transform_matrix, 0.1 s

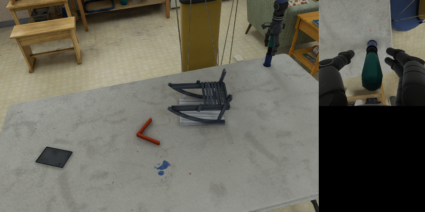R 519 236 130, 2 -2 -100, -97 26 -2, 87, tips 0 -61 177, 15 49 178, -15 49 178. Base. Camera 1865 -703 1038, -74 11 -66, 21 97 -7
matrix: -0.256 -0.967 0.018 0.519 -0.967 0.256 -0.017 0.236 0.012 -0.021 -1.000 0.130; gripper: 0.087; thumb: 0.000 -0.061 0.177; index: 0.015 0.049 0.178; middle: -0.015 0.049 0.178
base: 0.000 0.000 0.000

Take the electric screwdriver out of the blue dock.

matrix: -0.255 -0.967 0.019 0.519 -0.967 0.255 -0.014 0.235 0.009 -0.022 -1.000 0.115; gripper: 0.076; thumb: 0.000 -0.052 0.177; index: 0.015 0.046 0.178; middle: -0.015 0.045 0.178
